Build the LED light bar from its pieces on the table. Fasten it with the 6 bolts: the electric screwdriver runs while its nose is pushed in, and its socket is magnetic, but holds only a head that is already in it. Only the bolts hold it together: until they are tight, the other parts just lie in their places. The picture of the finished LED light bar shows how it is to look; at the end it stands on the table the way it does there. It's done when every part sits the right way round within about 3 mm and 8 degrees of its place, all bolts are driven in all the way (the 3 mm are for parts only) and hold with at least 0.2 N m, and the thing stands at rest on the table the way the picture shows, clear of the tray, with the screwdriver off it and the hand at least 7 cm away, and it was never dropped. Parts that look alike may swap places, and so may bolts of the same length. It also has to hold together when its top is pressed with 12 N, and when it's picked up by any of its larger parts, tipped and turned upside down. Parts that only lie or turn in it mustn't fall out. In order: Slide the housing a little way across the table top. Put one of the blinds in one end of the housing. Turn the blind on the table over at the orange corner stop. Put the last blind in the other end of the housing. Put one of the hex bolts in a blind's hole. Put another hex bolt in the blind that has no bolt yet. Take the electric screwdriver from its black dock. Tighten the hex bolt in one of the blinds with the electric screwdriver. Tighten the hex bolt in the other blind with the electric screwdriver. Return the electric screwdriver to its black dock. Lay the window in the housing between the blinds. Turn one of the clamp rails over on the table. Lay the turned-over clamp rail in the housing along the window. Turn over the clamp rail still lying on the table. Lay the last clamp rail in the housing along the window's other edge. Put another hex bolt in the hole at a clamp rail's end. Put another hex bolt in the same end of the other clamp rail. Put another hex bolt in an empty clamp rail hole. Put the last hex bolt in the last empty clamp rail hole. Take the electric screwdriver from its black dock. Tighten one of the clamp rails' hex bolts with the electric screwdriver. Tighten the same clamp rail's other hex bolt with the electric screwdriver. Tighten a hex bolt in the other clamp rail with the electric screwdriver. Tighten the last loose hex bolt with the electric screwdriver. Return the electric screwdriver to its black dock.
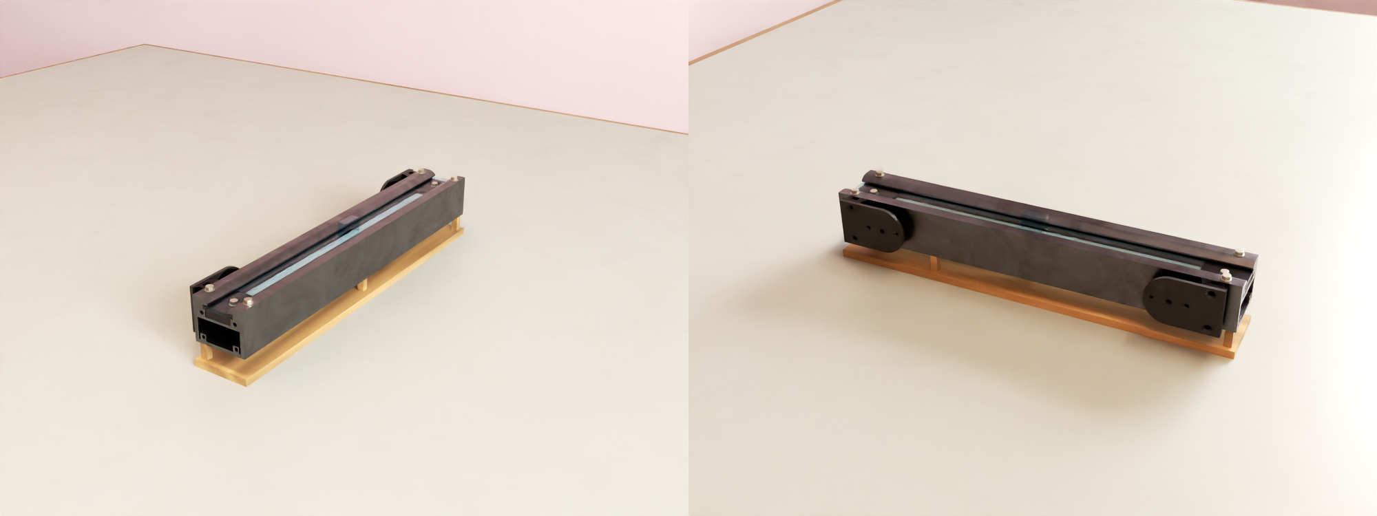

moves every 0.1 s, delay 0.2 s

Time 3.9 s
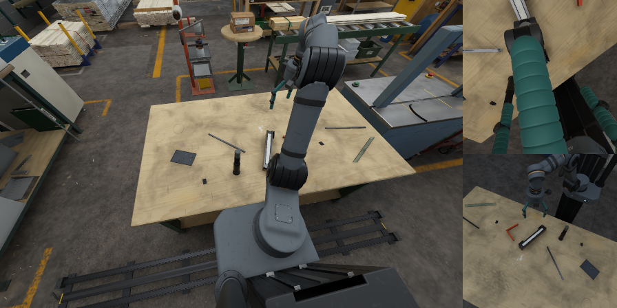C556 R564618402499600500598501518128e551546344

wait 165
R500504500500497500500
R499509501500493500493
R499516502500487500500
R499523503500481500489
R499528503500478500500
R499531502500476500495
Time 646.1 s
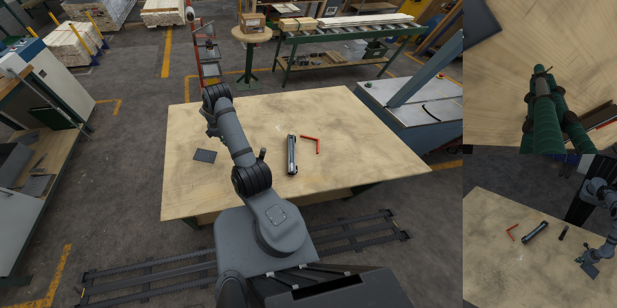C556 R493694407527596509485495599010e488580365

R551495511495479484500
R552496511494480484500
R551496510493481484500
R550496510492481483500
R551494510491481483500
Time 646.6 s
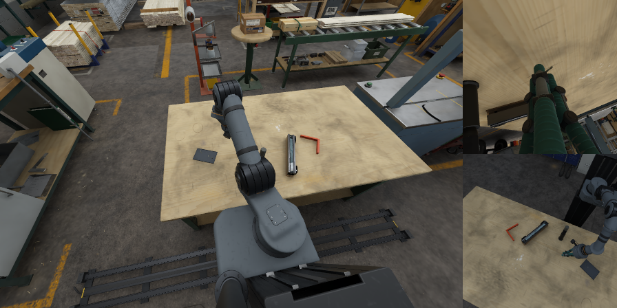C556 R521692413547587516449512585010e497580368

R552493510491481483500
R552494511490483482500
R551495511489484482500
R550496511489484482500
R549496510488484482500
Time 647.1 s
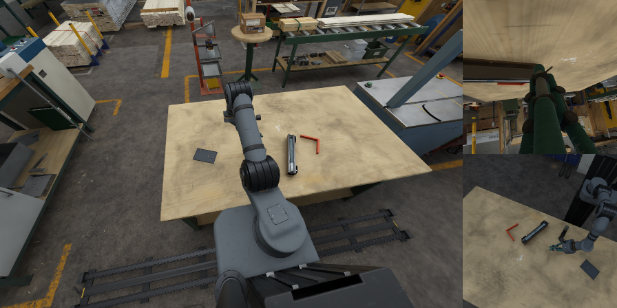C556 R548688419565573522432543559010e507583373

R549495510487485482500
R550495510487486482500
R550496510487487482500
R551497510486488481500
R551496510485489481500
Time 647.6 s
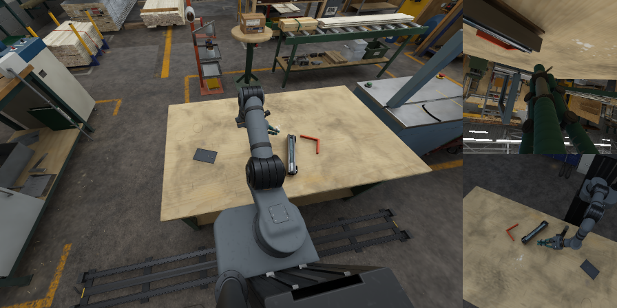C556 R575686424579556527439574526010e519591379

R549496509485490481500
R544499508486492483500
R538502507488493485500
R525507505492495490500
R512512503496498495500
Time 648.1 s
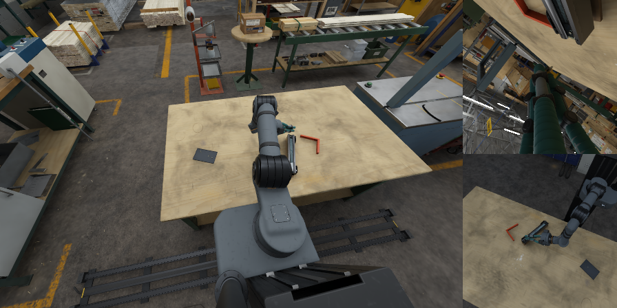C556 R601684429589536530465593493010e535604382

R504510501499499497500
hold
hold
hold
hold
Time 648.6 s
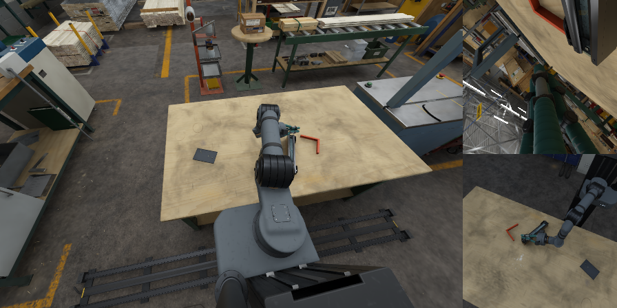C556 R609687430591529531475596484010e539613381

hold
hold
hold
hold
hold
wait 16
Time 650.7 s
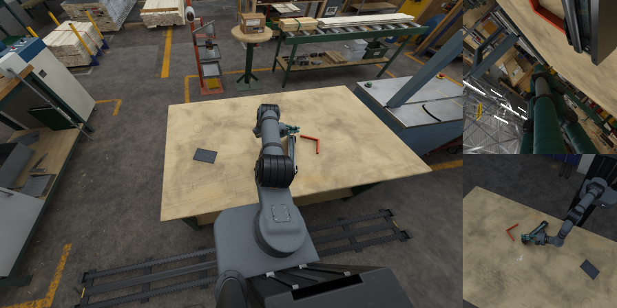C556 R609687430591529531475596484010e539613382

hold
hold
hold
hold
hold
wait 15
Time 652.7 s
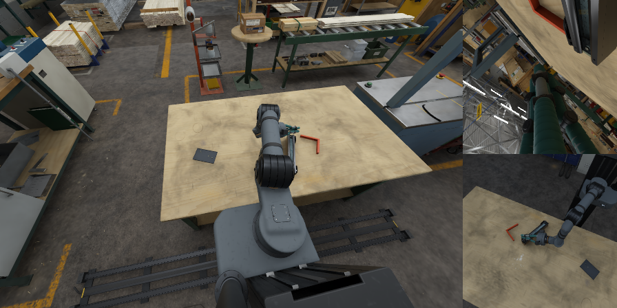C556 R609688430591529531475596484010e539613382

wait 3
R500501500
R500506500
R499511501
R499514501
R499516501
R500514500
R500511500
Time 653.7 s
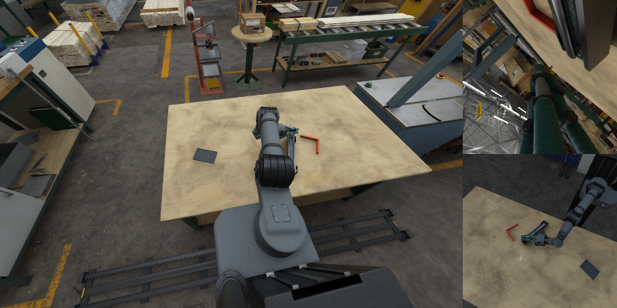C556 R608692431591529531475596484010e539618381

hold
R500502500
hold
hold
hold
hold
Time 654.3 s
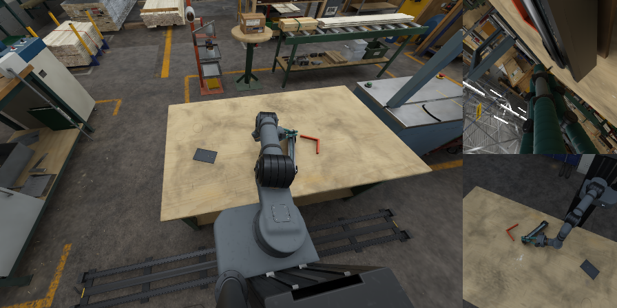C556 R608696431591529531475596484010e539623380

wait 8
R499501500
R499502500
R499503500
R500503500
R500502500
R500502500
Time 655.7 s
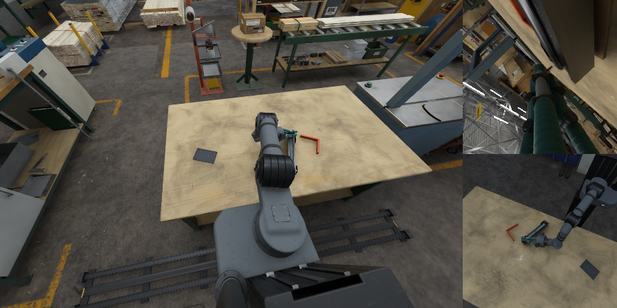C556 R608697431591529531475596484010e539624380

hold
R500501500
R500501500
R499502500
hold
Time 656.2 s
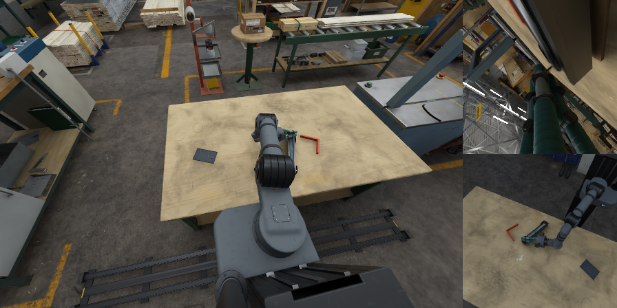C556 R608698431591529531475596484010e539625380

hold
hold
R500501500
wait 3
R501502500
R500500500
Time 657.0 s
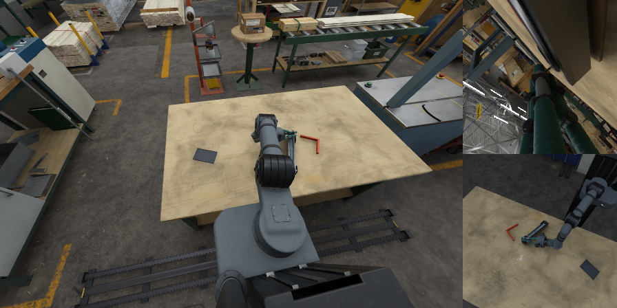C556 R608698431591528531475596485010e539626380

hold
hold
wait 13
R501499500
hold
R501499500
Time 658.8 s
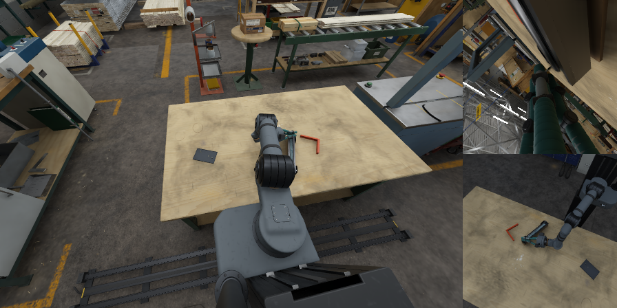C556 R608698431591529531475596484010e539625380

hold
R500501500
hold
R500501500
hold
R500501500
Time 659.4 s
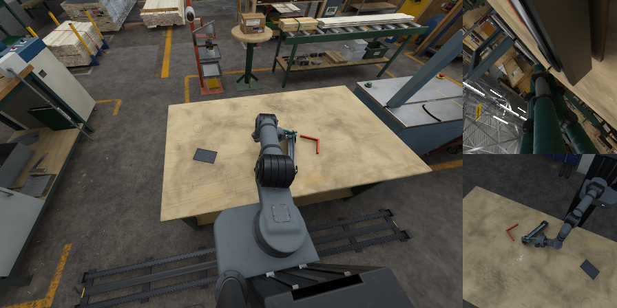C556 R608698431591529531475596484010e539625380

hold
hold
hold
R499501500
hold
R500500500
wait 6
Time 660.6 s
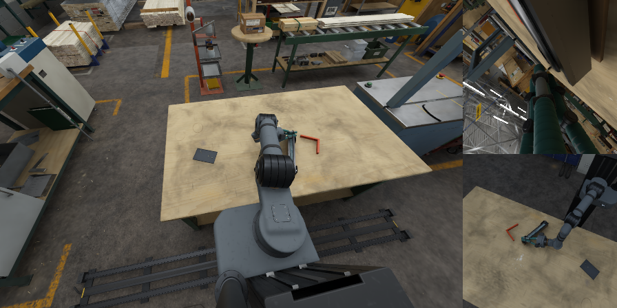C556 R608698431591529531475596484010e539625380

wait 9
R499499500
R499498500
hold
R500500501
hold
R500501500
R500502499
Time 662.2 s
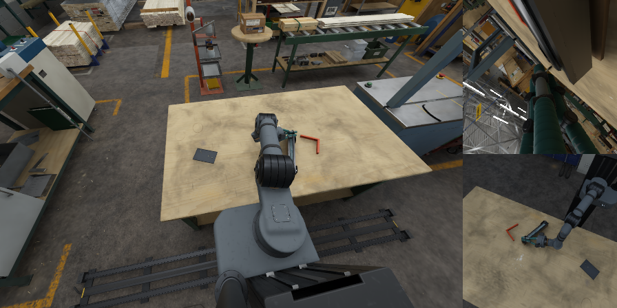C556 R608698431591529531475596484010e539625380

R500501500
hold
hold
R500501500
hold
hold
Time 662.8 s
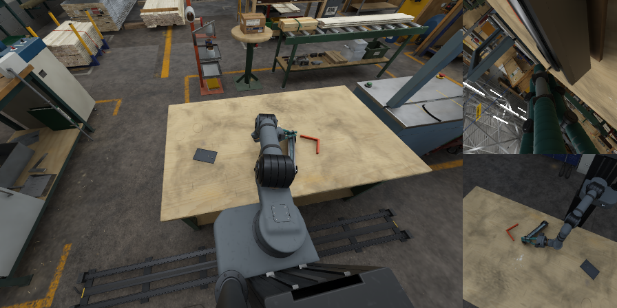C556 R608698431591529531475596484010e539625380

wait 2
R500501500
R500502500
hold
R500501500
R500501500
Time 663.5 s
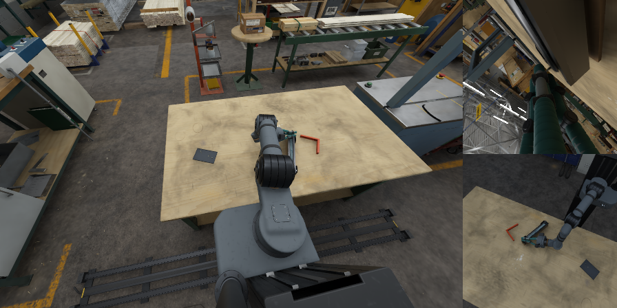C556 R608699431591529531475596484010e539626380

hold
hold
hold
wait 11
R500500500500500500504
hold
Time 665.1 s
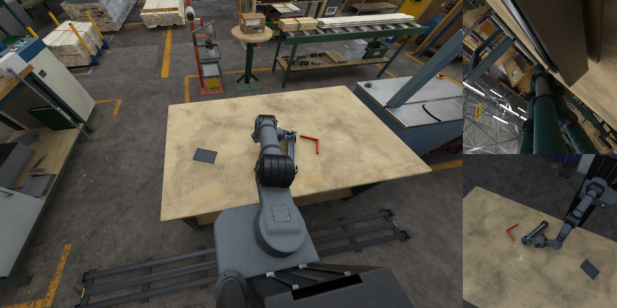C556 R608699431591529531475596484010e539627379

hold
hold
hold
hold
hold
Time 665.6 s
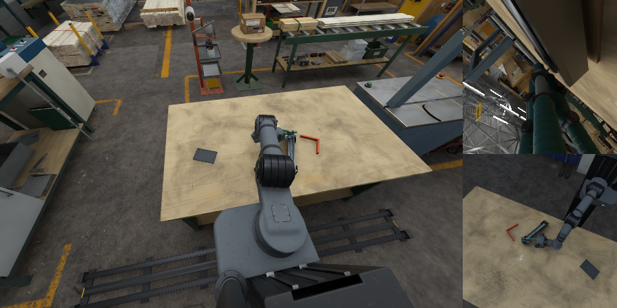C556 R608699431591529531475596484014e539627379

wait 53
R499500499
R495497498
R491493497
R490483497
R489474497500501501504
R482469496504502504500
R473469493508504508500
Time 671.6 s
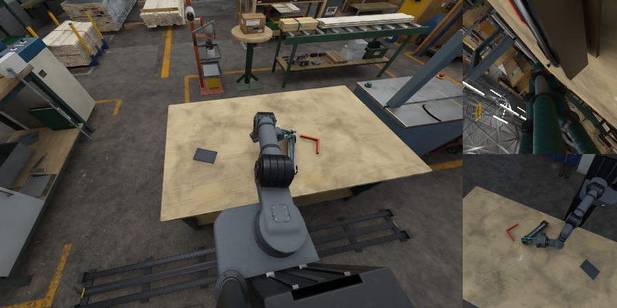C556 R605696430590529532475596484014e536622381

R463482491512507513500
R458497490515509517500
R455505489516510518500
R454507488516512518500
R453507488516513519504
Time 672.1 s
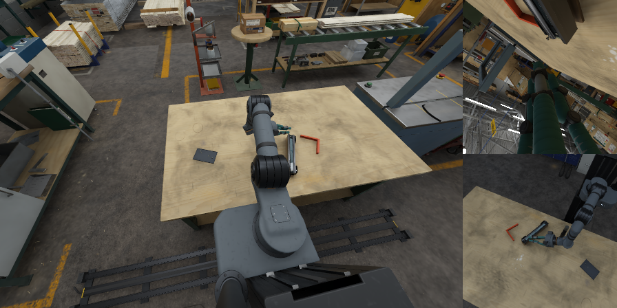C556 R589685426586540530457590503018e526601381

R453507488515513519503
R453507488514514518500
R452507489514515518500
R451506489513516518500
R451506488512516518503
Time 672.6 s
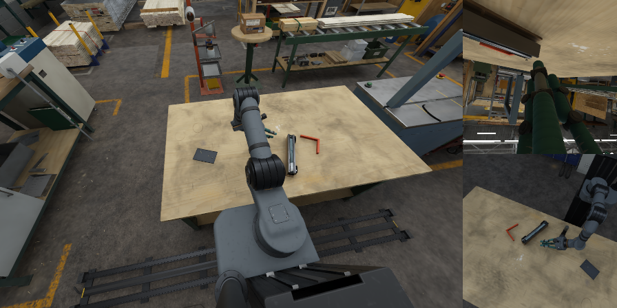C556 R564688419576559526436565540021e512590377

R452506489512517518500
R453507490511518517500
R453507490510519517500
R453507489510519517500
R453507489509520517500
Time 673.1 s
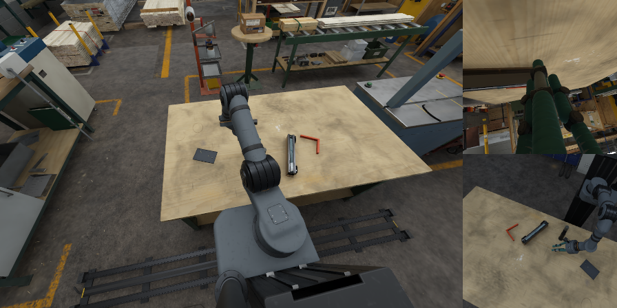C556 R538691413562575521438531572024e500583371

R452508489508520517504
R451508489507521516500
R452508489506521516500
R452507489505522516500
R453506489504522515503
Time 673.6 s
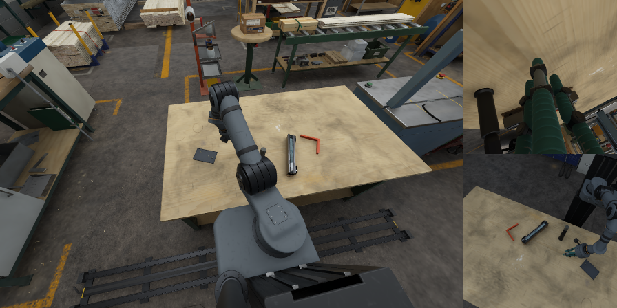C556 R512695407545588515464502593028e492580367

R453505489503522515500
R452505489502523515500
R451505490502523515500
R450505489501524514500
R451505488499524513503
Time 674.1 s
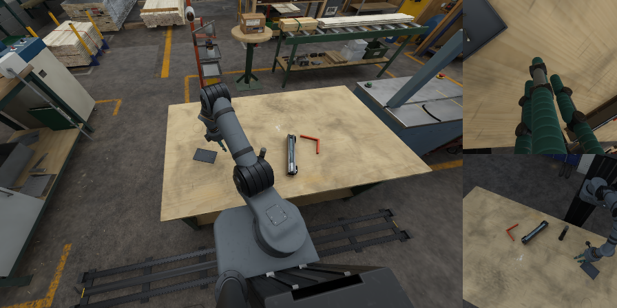C556 R487698401525597508507490599031e485580363

R452507488498523513500
R459514491498520512500
R469522494499515509500
R482524498499509506500
R493520500
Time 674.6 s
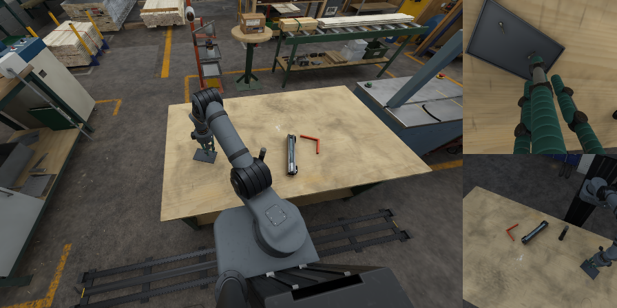C556 R462702394505600501549497587034e478584361

R499511501
hold
hold
hold
hold
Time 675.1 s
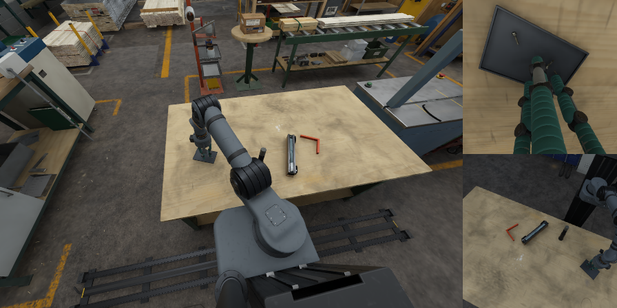C556 R458710393500600499556500583034e477590362

hold
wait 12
R500501500500500500483
R500502500
R499503500
R499503500
